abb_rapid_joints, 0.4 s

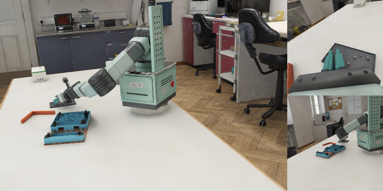R joints -83 113 -65 107 3 -25 -71, 547 122 789, 90 -14 -42, -15 -99 0, 10. Camera -783 1411 1347, 48 -83 -30, -87 -48 -6
MoveAbsJ [-83.4,112.7,-64.9,107.5,2.7,-25.3,-71.0], vmax, fine, tool0;
g_MoveTo 10.0;

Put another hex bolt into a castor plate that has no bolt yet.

MoveAbsJ [-82.5,112.4,-63.7,106.9,6.5,-25.9,-75.5], vmax, fine, tool0;
